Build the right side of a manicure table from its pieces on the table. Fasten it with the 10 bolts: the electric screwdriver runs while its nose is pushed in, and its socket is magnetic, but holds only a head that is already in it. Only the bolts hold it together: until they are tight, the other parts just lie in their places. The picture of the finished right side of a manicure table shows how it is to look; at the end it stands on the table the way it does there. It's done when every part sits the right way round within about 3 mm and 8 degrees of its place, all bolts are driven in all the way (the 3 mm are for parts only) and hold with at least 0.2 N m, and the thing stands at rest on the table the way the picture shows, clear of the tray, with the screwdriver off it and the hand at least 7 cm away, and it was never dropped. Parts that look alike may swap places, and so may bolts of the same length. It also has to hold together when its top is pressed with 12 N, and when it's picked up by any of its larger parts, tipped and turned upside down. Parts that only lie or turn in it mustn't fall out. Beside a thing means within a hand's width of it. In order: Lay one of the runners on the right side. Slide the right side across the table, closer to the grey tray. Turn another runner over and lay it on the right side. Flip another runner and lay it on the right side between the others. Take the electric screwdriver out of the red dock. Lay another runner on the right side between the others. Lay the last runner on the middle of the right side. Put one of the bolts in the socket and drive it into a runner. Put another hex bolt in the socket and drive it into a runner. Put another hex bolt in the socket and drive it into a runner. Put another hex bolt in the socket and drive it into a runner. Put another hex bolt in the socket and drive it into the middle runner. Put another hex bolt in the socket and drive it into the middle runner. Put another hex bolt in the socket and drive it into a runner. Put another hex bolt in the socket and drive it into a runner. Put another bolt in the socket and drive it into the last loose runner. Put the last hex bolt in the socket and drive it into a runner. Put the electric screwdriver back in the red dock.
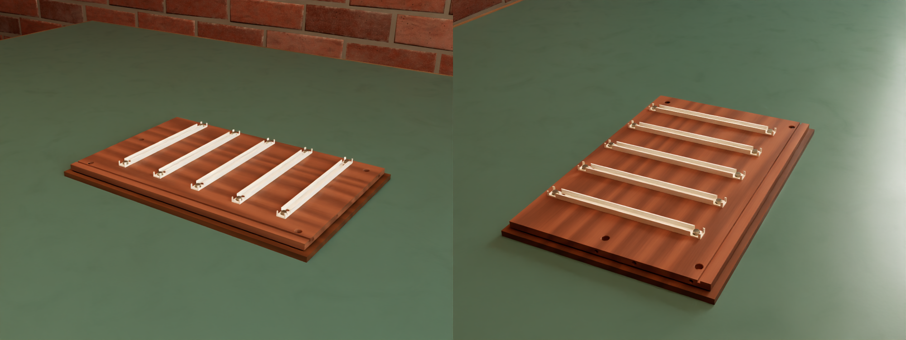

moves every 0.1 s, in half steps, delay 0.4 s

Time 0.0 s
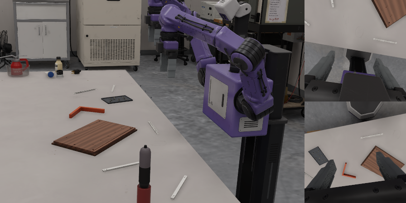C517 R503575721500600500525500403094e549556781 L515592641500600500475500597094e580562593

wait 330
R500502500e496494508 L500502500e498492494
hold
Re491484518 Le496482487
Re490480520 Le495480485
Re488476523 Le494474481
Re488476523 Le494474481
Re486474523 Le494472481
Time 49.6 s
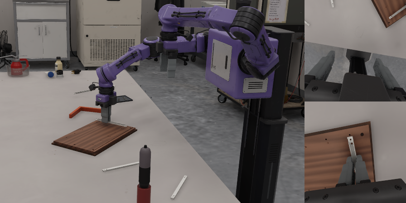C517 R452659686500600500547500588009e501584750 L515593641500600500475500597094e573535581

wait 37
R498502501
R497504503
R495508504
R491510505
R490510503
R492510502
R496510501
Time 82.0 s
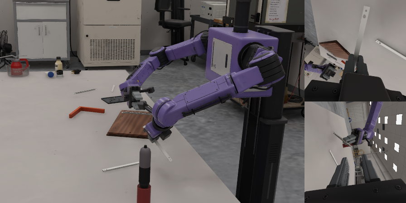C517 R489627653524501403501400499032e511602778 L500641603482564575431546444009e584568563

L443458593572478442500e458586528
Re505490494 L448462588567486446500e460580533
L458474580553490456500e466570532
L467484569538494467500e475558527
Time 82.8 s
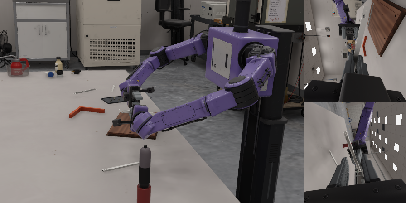C517 R489627653524501403501400499032e512602778 L482628635476506597494600493009e570591570

hold
hold
hold
hold
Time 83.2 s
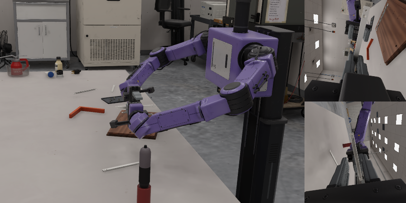C517 R489627653524501403501400499032e512602778 L479626641475501597500600499009e569595572

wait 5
R500500500500500500503
R503500495
R504500486500500500489
R507498475
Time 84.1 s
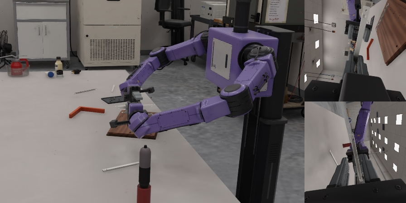C517 R489627653524501403501400499032e512602778 L479627642475501597500600499009e569595572

R510498465
R510498463
R508500466
R507500475
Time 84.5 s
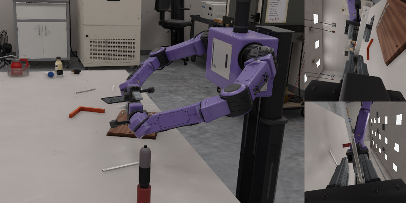C517 R489627652524501403501400499024e511603777 L479626642475501597500600499009e569595572

R507500483500500500503
hold
R503500495
hold
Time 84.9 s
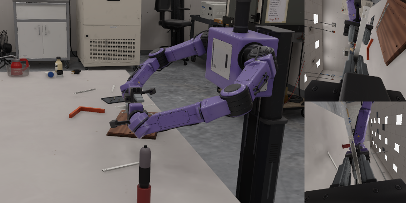C517 R491627646524501403501400500024e510603772 L479627641475501597500600499009e569595572

R500500500500500500476
hold
hold
hold
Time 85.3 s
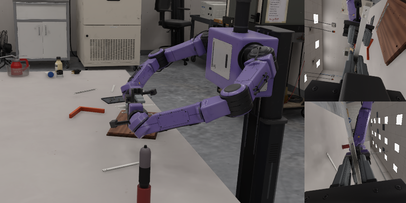C517 R491627644524501403501400500024e510604771 L479626641475501597500600499009e569595572

R500500500
hold
hold
hold
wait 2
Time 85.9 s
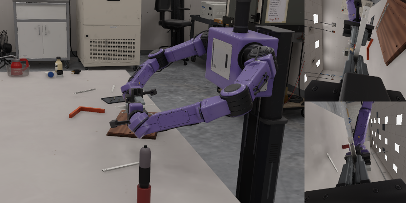C517 R491627644525501403501400500009e510604771 L479627642475501597500600499009e569595572

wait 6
L502500499500500500520
hold
hold
L500500500
hold
hold
L501500497e503510501
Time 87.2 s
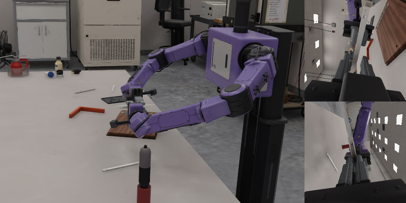C517 R491627644524501403501400500009e510604771 L479627641475501597500600499029e569595572

L504500486500500500506
L506500473e518518497
R499500504 L512502450500500500496e525518492
R499500509502500499500 L516504432e531518490
R495508518513500500500 L514512418488500495500
R494516527525500500500 L511522413476500489500
R492532536546500500500 L497536417454500479500
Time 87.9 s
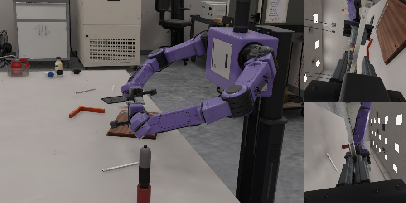C517 R491627644524501403501400500009e510604772 L480626639475501597500600499035e571597571

R490546541567502500500 L488552420437498472500
R487556546584506501500 L477562421420496466500
R484562551595510502500 L474570418411492465500
R484564555600512504500 L473570414407490464500
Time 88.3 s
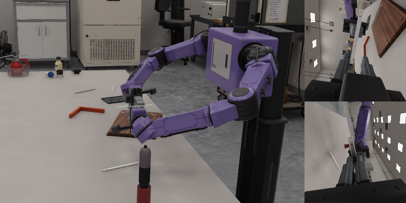C517 R491628647524509403501400491009e508597774 L482629625475510596504600491032e575595569

R481562560603516508500 L473568412405488465500
R479560565604518510500 L473564408403486465500
R477556566602520512500 L475560407404484467500
R479552565597522516500 L477554413407484470500
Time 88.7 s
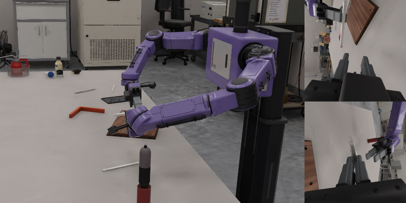C517 R489638654522551417500415447009e503568768 L479640612479554581523583450032e570585569

R482548558589520516500 L479546421415486476500
R488544548572516515500 L485534438431490482500
R494544533554512512500e545512388 L490524455452492488500
R498540520534508508500 L495514476471496494500
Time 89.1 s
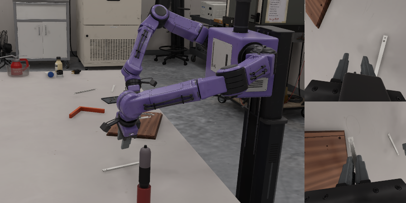C517 R486648665512590457495458409009e510541739 L475651597490591539542540419032e559576575

R502534508
R503522503e493516492
hold
hold
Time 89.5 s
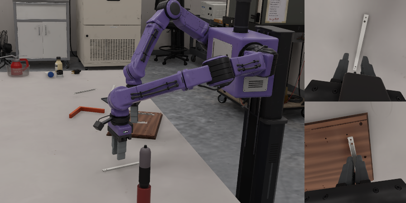C517 R483655672501600496488496401009e519540718 L472657586499600503550504414032e552573582

hold
hold
hold
hold
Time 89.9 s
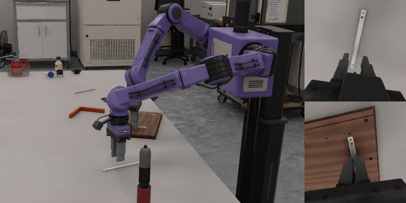C517 R484659673500600500487500401009e519542717 L472657585499600499550500414032e551573582

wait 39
R502502499
R504504501
R508508500500498500500
R511512501
R511514501
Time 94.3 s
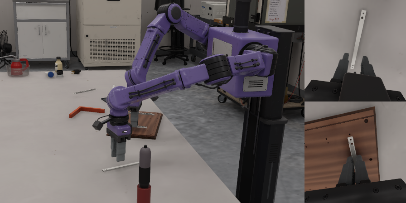C517 R484659673500600500487500401009e518542717 L472657585499600499550500413032e551573582

R509514501
R506512500
R504512501
R504512501
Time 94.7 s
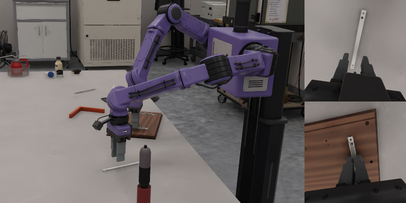C517 R485661673500600500488500401009e519542717 L472657585499600499550500413032e551573582

R502514499
hold
hold
hold
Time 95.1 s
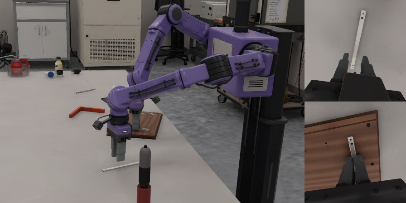C517 R486662673499600500488500401009e519543716 L472657586499600499550500413032e551573582

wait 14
R503512501
R503510501
R503508501
R504506501
R504508501
R506510500
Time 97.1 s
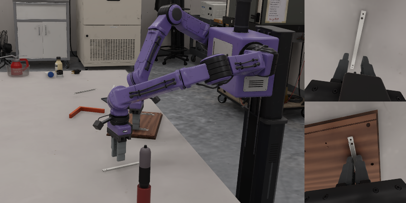C517 R486662673499600500488500401009e519543716 L473657586499600499550500414032e551573582

hold
R506512500
R502510499
hold
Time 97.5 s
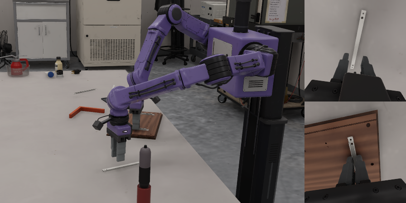C517 R486662673499600500488500401009e519542716 L472657585499600499550500414032e551573582

hold
hold
hold
hold
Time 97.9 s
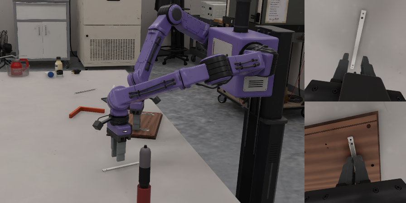C517 R486662673499600500488500401009e519543716 L472657586499600499550500414032e551573582

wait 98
R502508499500500500514 L498500501499500498503
R502508499500500500513 L498504501
R500502500 L498510501500500500491
R500500500 L499524498
R500498500 L501536497
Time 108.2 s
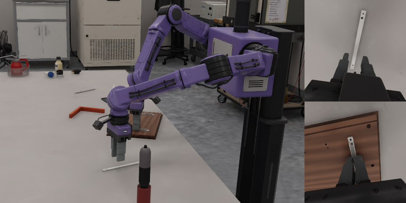C517 R486662673500600500488500401014e519543716 L472657586499600499550500414033e551573582

R500488500 L501542497
R500472500500500500505 L501540497
R501454496493500498500e499472530 L499530498
R501440491484500497500 L500520500500500500503
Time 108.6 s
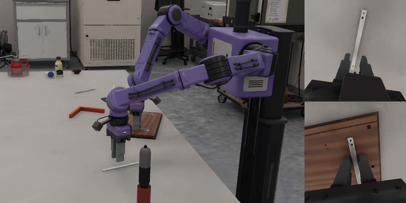C517 R486663673500600500488500401022e519543715 L472659585499600499550500414026e551575583

R503438482467504489500 L499510503
R502442472447506485500 L499504503500500500474
R503446463428506478500 L499502503
R505444455414508474500
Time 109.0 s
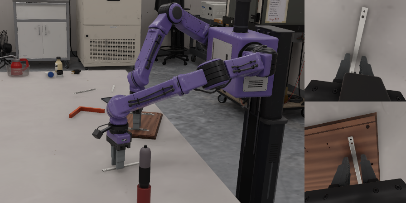C517 R487658672500600498488498401027e519539719 L472666585499600500550500413026e550578584

R503438451406508473505
R502432451403508472503
R498428454403508470500 L500492500
R498426459402508468500 L500480500
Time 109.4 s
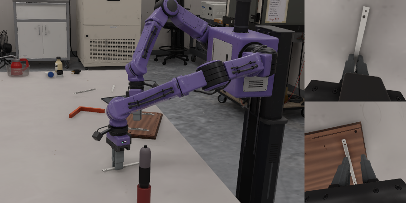C517 R487648667509594468484470406027e511540742 L472666585500600500550500413009e549578584

R496426466404508469500 L501462502504498501500
R494430473409506470500 L503448510509498501500
R492442482423506474500 L506442527525496505500
R495456485437504480505 L510446551542494508500
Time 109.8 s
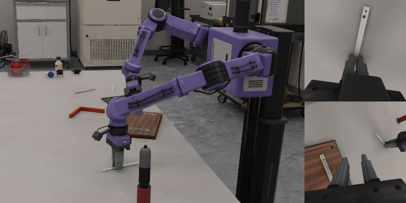C517 R489637659521561424471429435030e504565770 L472666585499600499550500414009e550578584

R497472490458502486500e521580500 L513450576564490511500
L515448596582488514500
R499494498491500497497 L515444608595486516500
L517440614602486516500
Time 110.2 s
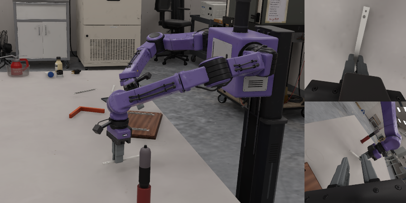C517 R488626654525515404456414475030e508591778 L472658588497600507551507415009e554574580

L519438615603488514500
L522434610602490512500
L523432606602490510500
L523432602600492511500
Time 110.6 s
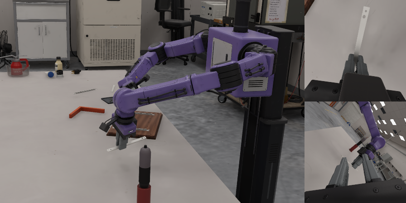C517 R488623653525501403452413487032e509596778 L475649604488586550554548431009e563580572

L519440595591494509500
L514450586576496508500e516578518
L506466572554498504500e508570520
L501482558532498503500e507558521
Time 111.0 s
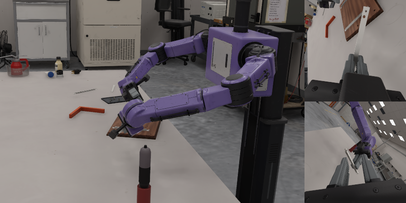C517 R488623653525500403452413487032e509596778 L478638623479544587553581473009e570591570

L498492540
L500496525
hold
hold
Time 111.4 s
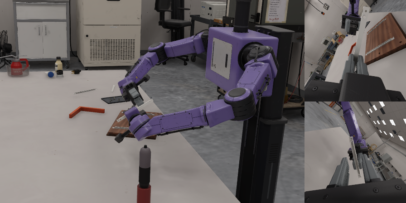C517 R488623653525500403452413487032e509597778 L480630637476505597549587508009e572602573

L501500502
hold
hold
hold
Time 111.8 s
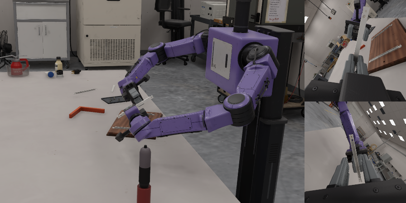C517 R488623653525500403452413487032e509596778 L480629641475501597549587512009e572604574

L500500500
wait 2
R500500500500500500503
R501500496
R503502491500500500489
R506502479
R509502468
R511500461
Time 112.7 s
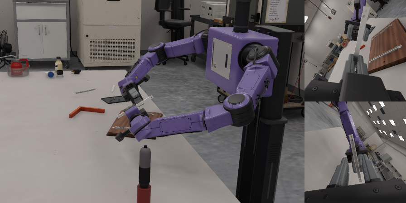C517 R488623653525500403452413487035e509596778 L480629642475501597549587512009e572604574

R510500463
R508500470
R504500480500502500503
R503500489
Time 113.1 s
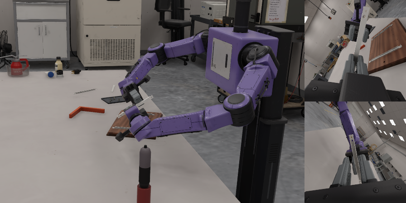C517 R489623649525500403452413487024e508597774 L480629642475501597549587512009e572604574

R500500494500500500495
R501500497500500500500
hold
hold
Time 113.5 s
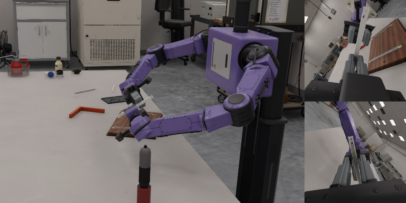C517 R490623644525500403452413488027e507598771 L480629642475501597549587512009e572604574

R500500500500500500478
hold
hold
hold
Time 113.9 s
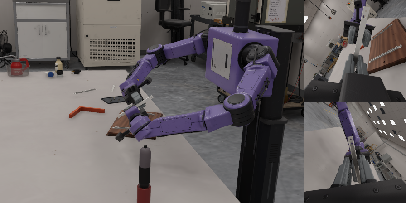C517 R490623644525500403452413488022e507598771 L480629642475501597549587512009e572604574

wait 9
L500500500500500500520
hold
hold
hold
hold
hold
hold
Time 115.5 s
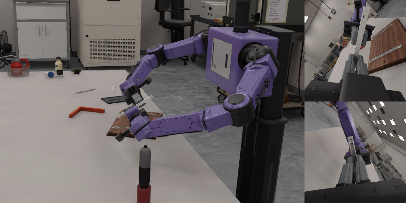C517 R490623644525500403452413488009e507598771 L480630642475501597549587512009e572604574

hold
L502500493
L507500481500500500506
R501500504 L511500463
R500500506 L515500441
R497506516507500502500 L525500425493500498497
R494514529516500505500 L535502418482500495500
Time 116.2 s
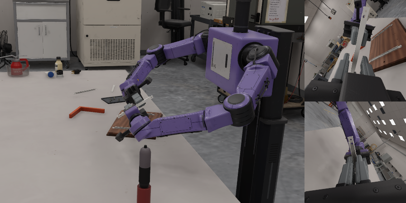C517 R490623644525500403452413488009e507598771 L480630641475501597549587512029e573604573

R495526544535498512500 L551506421463500490500
R499542557554498519500 L563508428441502487500
R496556568573498525500 L575514431423502482500
R494568575587496529500 L582514433411502477500
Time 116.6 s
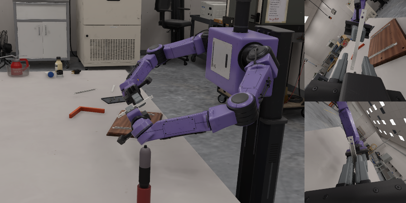C517 R490624645525501403452413487009e507598772 L482630633475502597549587511034e575602571

R490572583594496531500 L587516431404500475500
R488574590598494532500 L591514430402500476500
R486572597600494532500 L594512427400500477500
R485568601600492532500e543340342 L596508424400500477500
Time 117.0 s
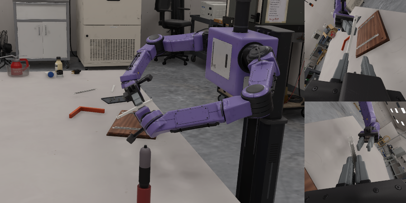C517 R490631654524534409462417459009e505575775 L494631619477537590556581482032e589588562

R485562599597494530500 L591504423402500476500
R487558592592492528500 L582502426409500478500
R488552577579494524500 L567500439423500482500
R491548557560494517500 L549498455443500486500
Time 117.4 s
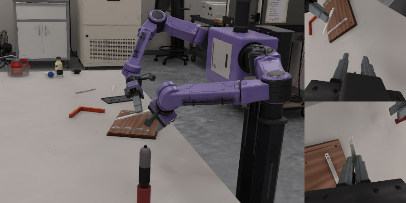C517 R488644669516579441478445419009e508545757 L509634608485581557566551444032e600578560

R494542535539496511500 L531498473463500490500
R499536517
R500526506
R501516502
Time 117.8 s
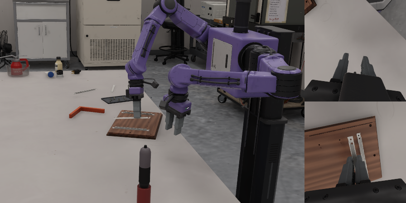C517 R486653683503599487486488402009e517534731 L523635596496599511570511429032e603575559

hold
hold
hold
hold
